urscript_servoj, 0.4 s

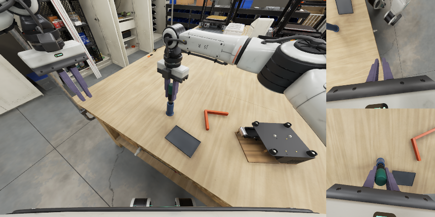R joints 96 7 -94 60 -83 90 95, 559 -39 136, 0 -1 -100, -68 -74 0, 30. L joints 100 54 -80 98 -81 108 -81, 456 290 232, -1 1 -100, -80 60 1, 14. Torso joints 293. Base. Head 0 48. Camera 149 0 501, 67 0 -74, 0 -100 0
servoj([1.6812, 0.1299, -1.6445, 1.0448, -1.4514, 1.5786, 1.6549]) # right
rq_move(195) # right
servoj([1.7530, 0.9416, -1.3906, 1.7109, -1.4154, 1.8808, -1.4156]) # left
rq_move(227) # left
set_torso([0.293])
set_base([0.000, 0.000, 0.0000])
set_head([-0.0017, 0.8385])

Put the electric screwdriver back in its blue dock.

servoj([1.6678, 0.1244, -1.6510, 1.0374, -1.4587, 1.5653, 1.6531]) # right
rq_move(255) # right
servoj([1.7531, 0.9421, -1.3905, 1.7119, -1.4152, 1.8808, -1.4152]) # left
set_base([0.000, 0.000, 0.0002])
